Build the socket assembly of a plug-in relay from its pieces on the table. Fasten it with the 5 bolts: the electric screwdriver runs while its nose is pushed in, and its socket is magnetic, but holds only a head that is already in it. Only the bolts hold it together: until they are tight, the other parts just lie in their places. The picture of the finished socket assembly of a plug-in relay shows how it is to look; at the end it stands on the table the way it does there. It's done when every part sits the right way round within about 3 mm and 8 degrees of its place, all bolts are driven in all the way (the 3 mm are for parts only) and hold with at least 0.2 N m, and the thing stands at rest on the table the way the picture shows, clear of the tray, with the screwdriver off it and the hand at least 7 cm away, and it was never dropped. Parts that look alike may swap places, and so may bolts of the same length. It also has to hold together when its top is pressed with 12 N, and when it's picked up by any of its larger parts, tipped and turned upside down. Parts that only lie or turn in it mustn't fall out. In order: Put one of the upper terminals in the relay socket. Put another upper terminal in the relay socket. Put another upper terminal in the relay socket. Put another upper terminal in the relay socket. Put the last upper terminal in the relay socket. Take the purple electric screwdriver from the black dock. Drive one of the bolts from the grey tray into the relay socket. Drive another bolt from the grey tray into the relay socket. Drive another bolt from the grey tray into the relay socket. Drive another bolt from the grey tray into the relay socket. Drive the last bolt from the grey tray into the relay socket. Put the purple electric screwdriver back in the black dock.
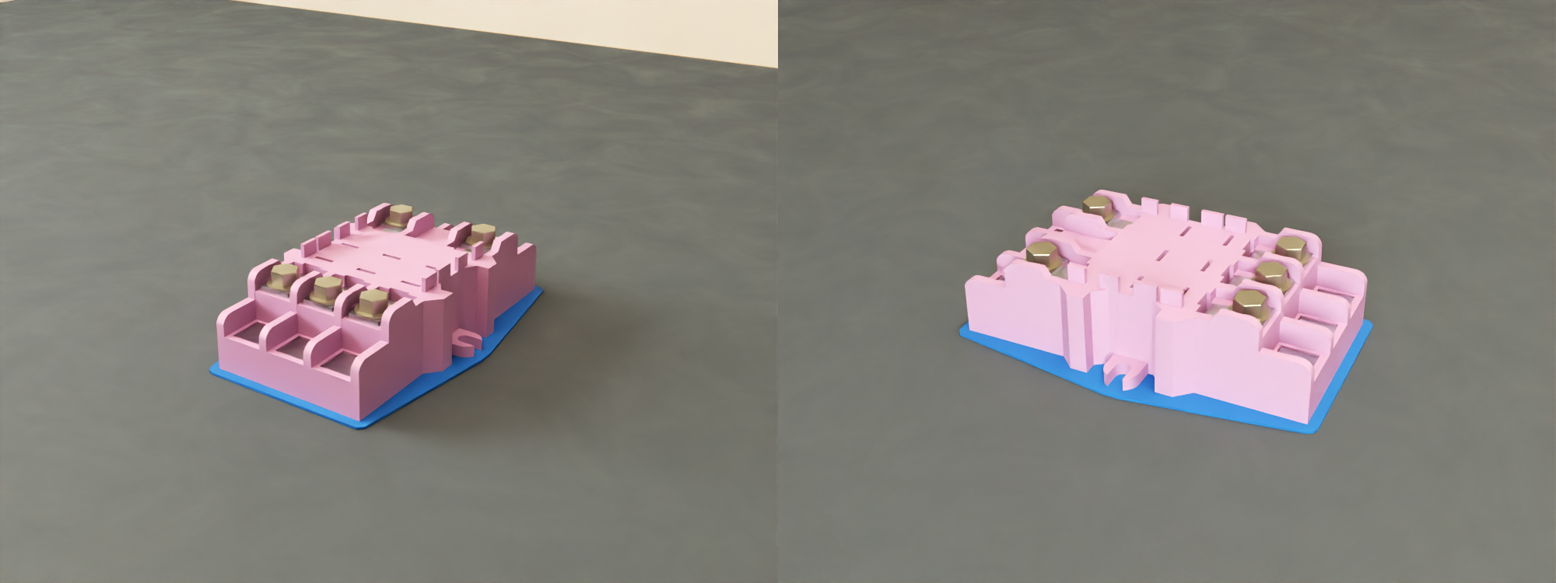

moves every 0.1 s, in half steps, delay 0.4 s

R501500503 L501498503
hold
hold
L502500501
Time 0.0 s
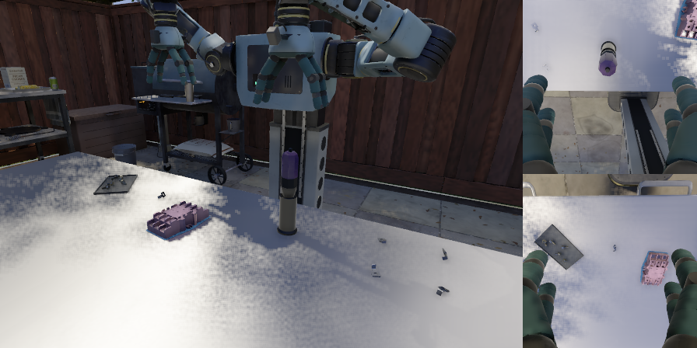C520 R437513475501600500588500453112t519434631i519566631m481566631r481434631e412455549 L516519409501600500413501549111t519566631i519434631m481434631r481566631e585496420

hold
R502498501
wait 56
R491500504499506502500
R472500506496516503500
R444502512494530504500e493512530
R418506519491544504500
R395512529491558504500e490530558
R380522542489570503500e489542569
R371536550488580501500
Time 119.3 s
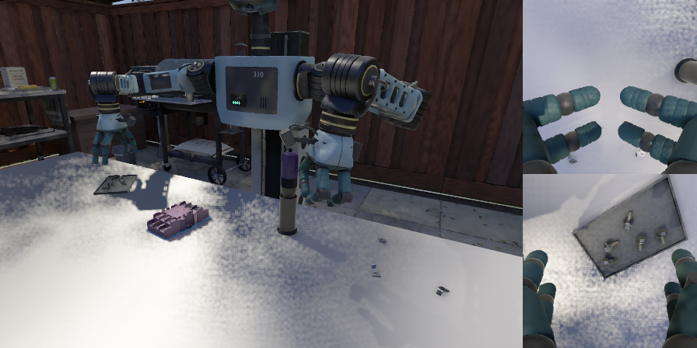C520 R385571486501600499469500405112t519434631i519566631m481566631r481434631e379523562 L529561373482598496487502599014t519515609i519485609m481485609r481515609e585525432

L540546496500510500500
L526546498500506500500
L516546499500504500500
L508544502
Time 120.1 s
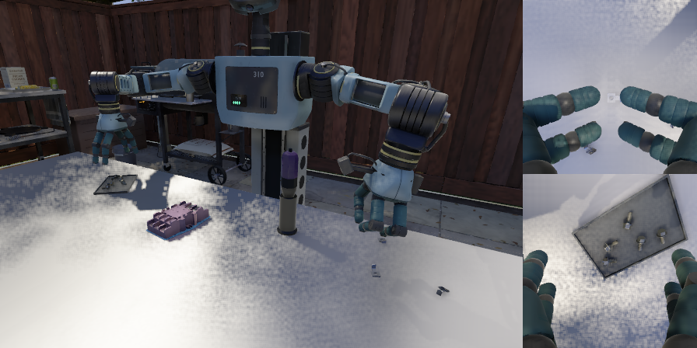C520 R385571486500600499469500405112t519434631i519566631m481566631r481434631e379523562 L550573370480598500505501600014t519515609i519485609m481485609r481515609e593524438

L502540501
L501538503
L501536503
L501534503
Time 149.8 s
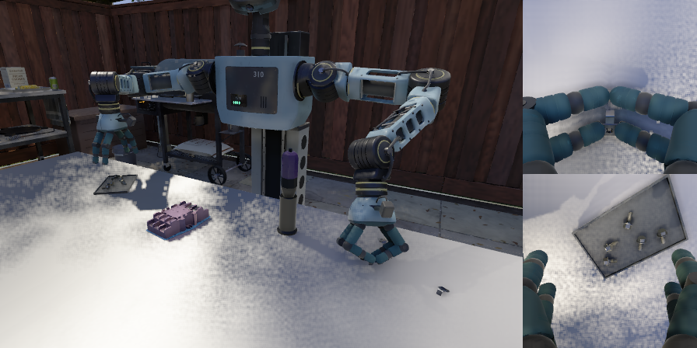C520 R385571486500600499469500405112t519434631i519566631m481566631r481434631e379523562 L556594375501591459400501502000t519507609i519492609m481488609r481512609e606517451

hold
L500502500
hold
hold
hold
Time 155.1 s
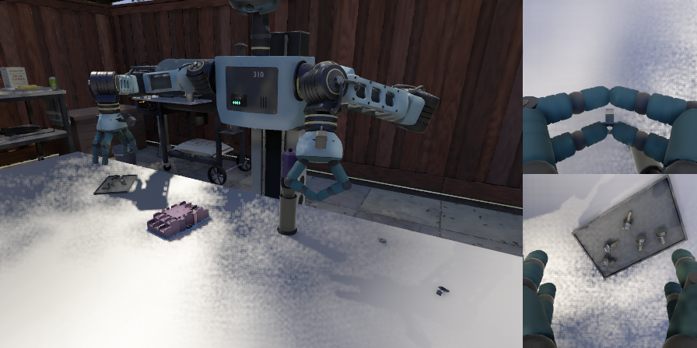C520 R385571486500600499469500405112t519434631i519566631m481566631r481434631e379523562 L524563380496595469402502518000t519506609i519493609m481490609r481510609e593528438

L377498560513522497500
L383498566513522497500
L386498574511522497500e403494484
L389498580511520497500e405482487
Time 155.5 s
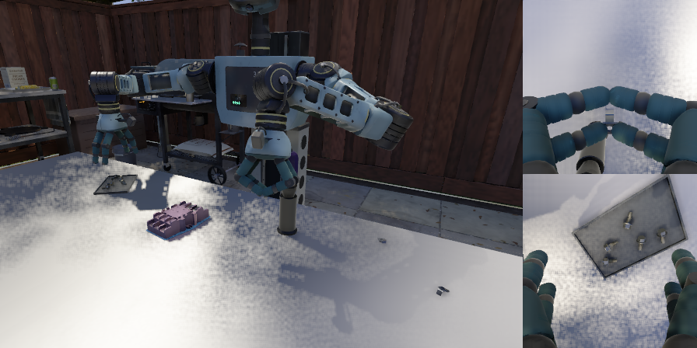C520 R385571486500600499469500405112t519434631i519566631m481566631r481434631e379523562 L504564386494597475404502528000t519506609i519493609m481490609r481510609e574535429

L392496584511520497500e408470491
L394498587511520497500e407472497
L404502581509518496500m500502499
L415512573508516497500r500498499
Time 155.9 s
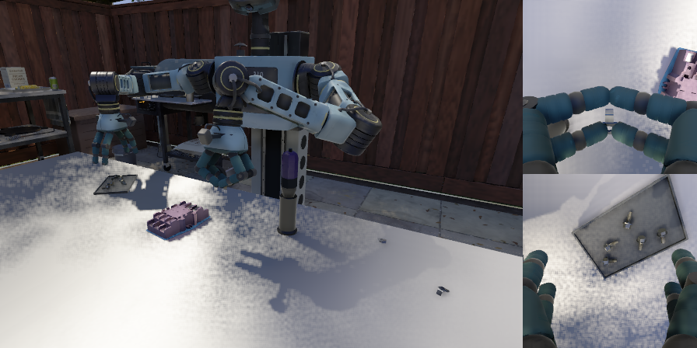C520 R385571486500600499469500405112t519434631i519566631m481566631r481434631e379523562 L482564397494598483409502541000t519506609i519493609m481491609r481509609e556537425

L431522559508512497500
L448532548505510498500
L465538534504508500500
L479542523502506501500
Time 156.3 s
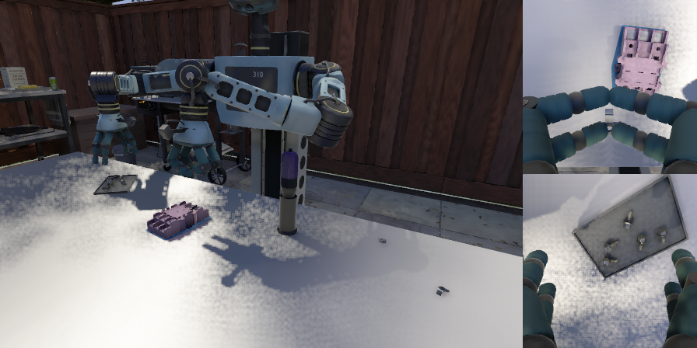C520 R384572486500600499469500405112t519434631i519566631m481566631r481434631e379523562 L462564413496599490415502552000t519506609i519493609m481491609r481509609e539533424

L487542516502504501500
L492540512
L494536508502502501500
L498534504
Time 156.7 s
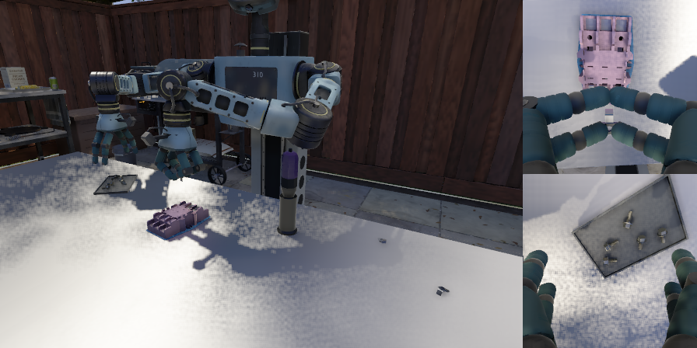C520 R384571486501600499469500405112t519434631i519566631m481566631r481434631e379523562 L452570421498600494418502557000t519506609i519493609m481491609r481509609e529534427

L501534503
L504534502
L504532502e504508502
L502530501
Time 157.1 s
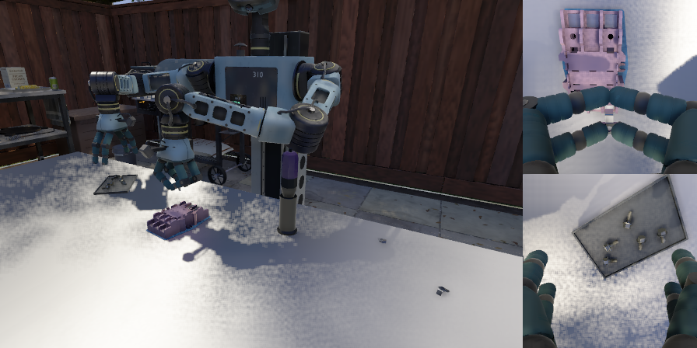C520 R384571486501600499469499405112t519434631i519566631m481566631r481434631e379523562 L450577423498600495419501559000t519506609i519493609m481491609r481509609e528537428

L500520500
hold
L502502501
hold
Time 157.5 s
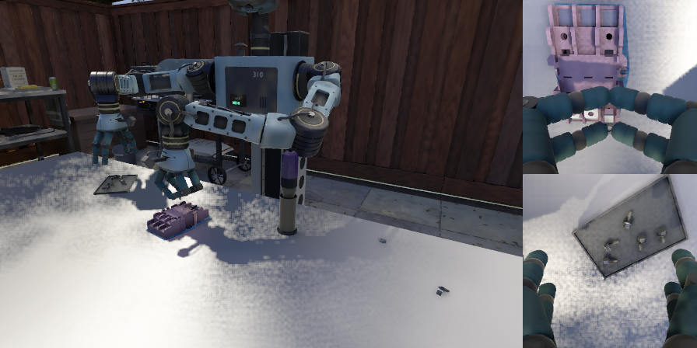C520 R384571486501600499469500405112t519434631i519566631m481566631r481434631e379523562 L450582423498600495419501559000t519506609i519493609m481491609r481509609e528540429

hold
hold
hold
hold
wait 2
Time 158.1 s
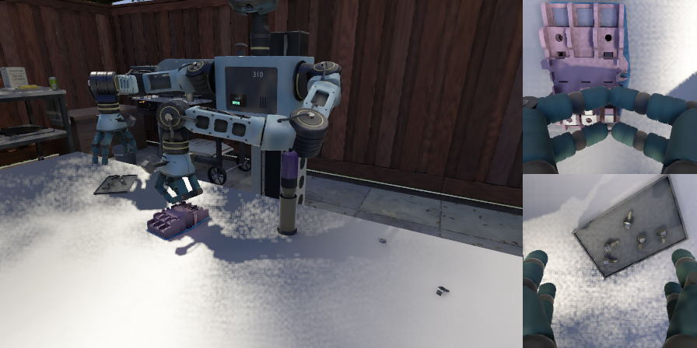C520 R384571486501600499469500405112t519434631i519566631m481566631r481434631e379523562 L450585423497600495419501559000t519506609i519493609m481491609r481509609e528540429

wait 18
L504502502
L505504503500502500500
L505508503500504500500
L505510503
L505510503500504500500
L504510502
hold
hold
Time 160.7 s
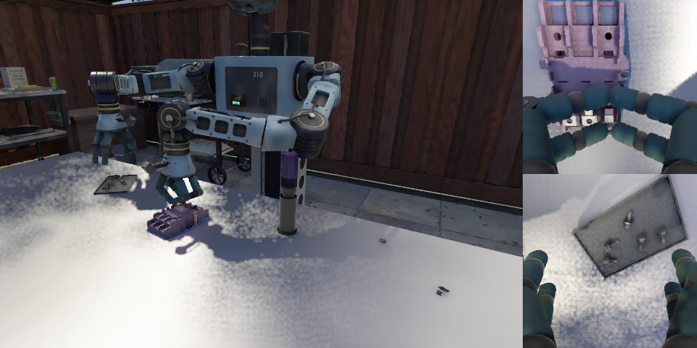C520 R384571486501600499469500405112t519434631i519566631m481566631r481434631e379523562 L450586423497600495420501560000t519506609i519493609m481491609r481509609e529541429

hold
hold
hold
hold
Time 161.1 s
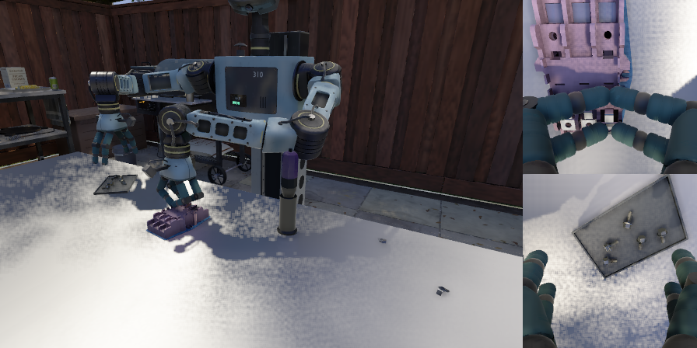C520 R384571486501600499469500405112t519434631i519566631m481566631r481434631e379523562 L451588424497600495421501561000t519506609i519493609m481491609r481509609e529541430

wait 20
Lt500500499i500501499
Lt500503500i500498500m500499500r500501500
Lt500506500i500495500m500497500r500503500
Li500494500m500496500r500504500
Lt500504500m500496500
Lm500498500
hold
hold
hold
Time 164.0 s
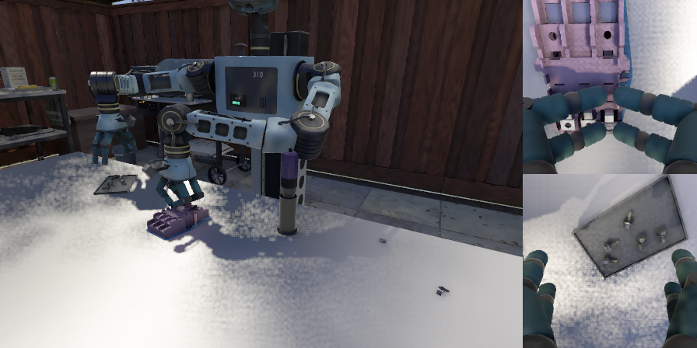C520 R384571486501600499469500405112t519434631i519566631m481566631r481434631e379523562 L451588424497600495421501561005t519511609i519489609m481489609r481511609e529541430

Lm500499501
hold
hold
hold
hold
hold
hold
hold
hold
hold
hold
Lm500499501
hold
Lm500499501
Lm500499502
hold
hold
hold
hold
hold
hold
hold
hold
hold
hold
hold
hold
hold
hold
hold
hold
hold
hold
hold
Lm500498501
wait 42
Lm500499501
hold
hold
Lm500499501
Lm500499501
Lm500499502
hold
hold
hold
hold
hold
hold
hold
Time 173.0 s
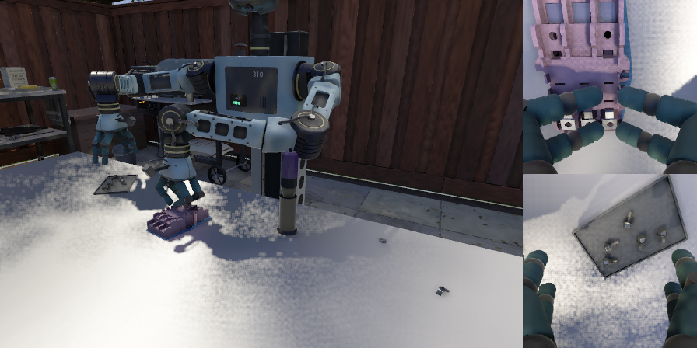C520 R384571486501600499469500405112t519434631i519566631m481566631r481434631e379523562 L450587424498600495421501561010t519513609i519487609m481487609r481513609e529541430

hold
hold
hold
hold
Lm500498501
hold
hold
hold
hold
hold
Lm500499501
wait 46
L504490502
L504476502
L505450498
L507428495499500502500t500503500i500497500m500498499r500503500
L517410484t500508500i500492500m500493499r500508500
L531406471497502501500
L552422452496504503500e541464476
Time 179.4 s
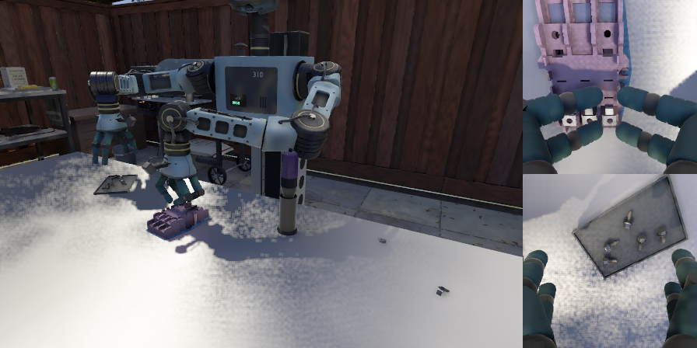C520 R384571486501600499469500405112t519434631i519566631m481566631r481434631e379523562 L451585424497600495421501561010t519513609i519487609m481486610r481513609e529541429

L573446436495506504500
L591472423495506506500
L600488414493506505500
L603496414494506504500
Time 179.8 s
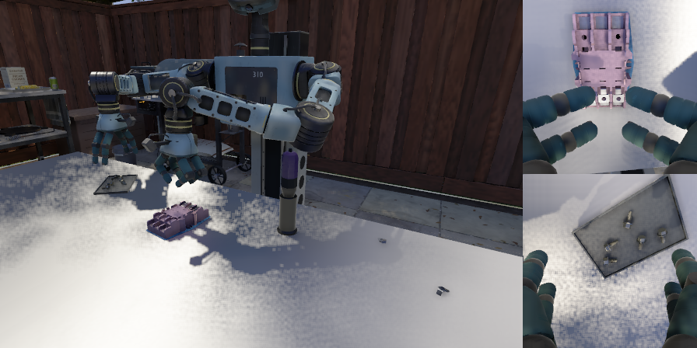C520 R384571486501600499469500405112t519434631i519566631m481566631r481434631e379523562 L454570420496600494421501561023t519520609i519480609m481481609r481520609e530536427

L603496414494508504500
L602492415493508505500e590486504
L601492417493506505500
L602494420491506504500
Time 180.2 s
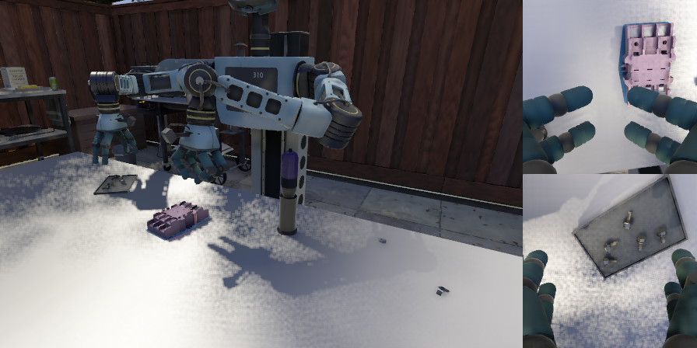C520 R385571486501600499469499405112t519434631i519566631m481566631r481434631e379523562 L469565407492599490423500564026t519521609i519479609m481479609r481521609e544533424

L603498423493506505500
L608500425493508505500
L613500430492506507500
L619498435492506507500
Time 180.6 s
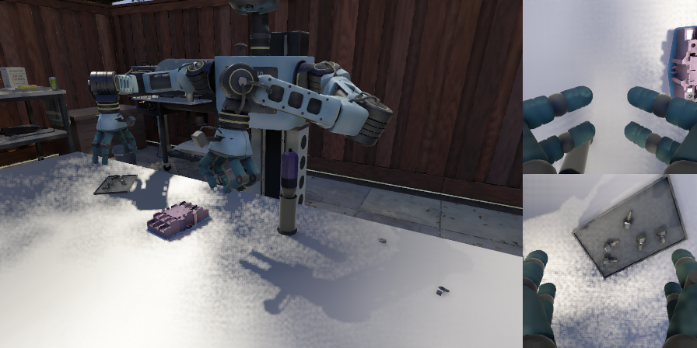C520 R384571486501600499469499405112t519434631i519566631m481566631r481434631e379523562 L484564394489599487426500567026t519521609i519479609m481479609r481521609e561532424

L621498441492506507500
L622498446493508505500
L625496450493508505500
L627494455493506505500
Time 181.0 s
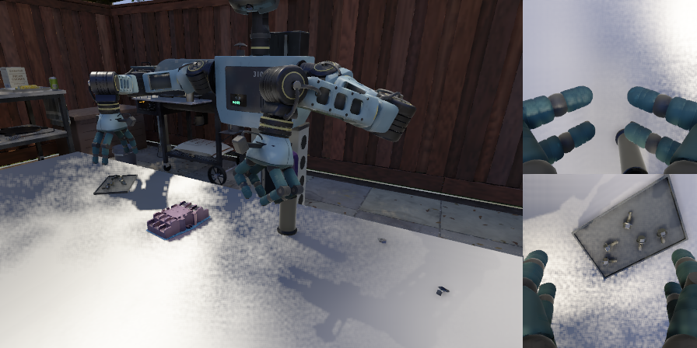C520 R385571486501600499469499405112t519434631i519566631m481566631r481434631e379523562 L505564379484597484429500571026t519521609i519479609m481479609r481521609e575530428

L628496460493506505500
L627498467492506507500
L626500470492506507500
L625500472495506506500
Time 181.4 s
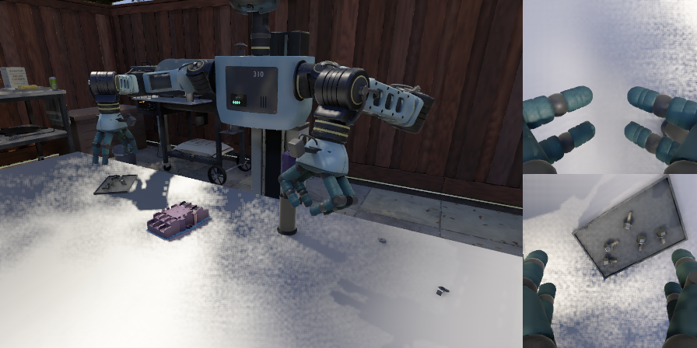C520 R385571486501600499469499405112t519434631i519566631m481566631r481434631e379523562 L526564369479596480433501574026t519521609i519479609m481479609r481521609e588527434

L623498471495506506500
L615504474495506506500
L604514477495506504500
L586526481495504502500
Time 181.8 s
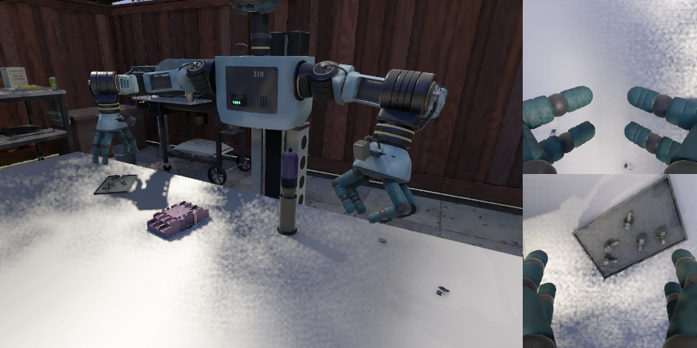C520 R385571486501600499469499405112t519434631i519566631m481566631r481434631e379523562 L545564364475594478435501576026t519521609i519479609m481479609r481521609e598523442

L568536486496502503500
L550542490
L534546495497502501500
L521548498
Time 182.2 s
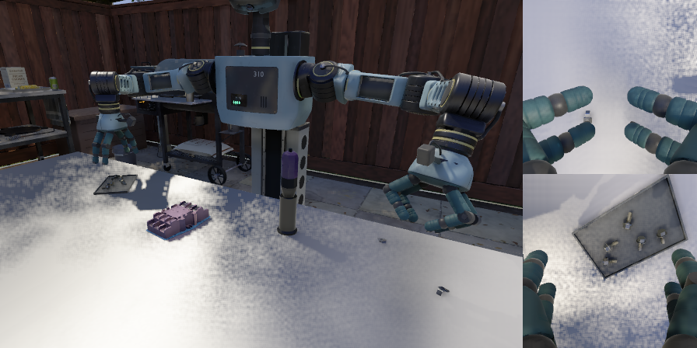C520 R385571486500600499469499405112t519434631i519566631m481566631r481434631e379523562 L567565358470592476439500579026t519521609i519479609m481479609r481521609e602519446

L513548500
L509544500
L504542500
L502542501
